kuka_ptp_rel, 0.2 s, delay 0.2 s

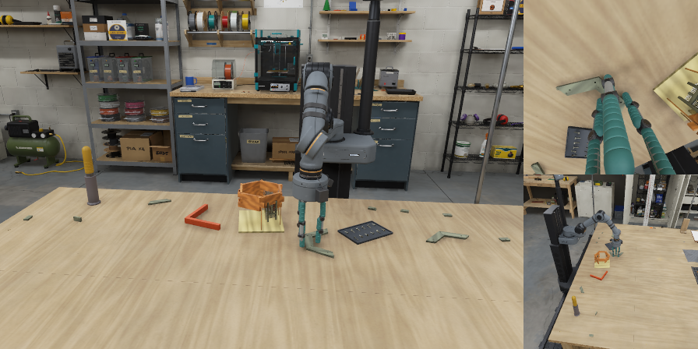R joints 17 -13 45 97 -12 44 -18, 610 -79 19, 1 0 -100, 5 -100 0, 49. Torso joints 681. Base. Camera 1678 -116 595, -94 -9 -33, -10 100 0

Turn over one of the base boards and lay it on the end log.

PTP_REL {A1 0.03, A2 0.01, A3 0.08, A4 -0.02, A5 0.03, A6 -0.07, A7 -0.03}
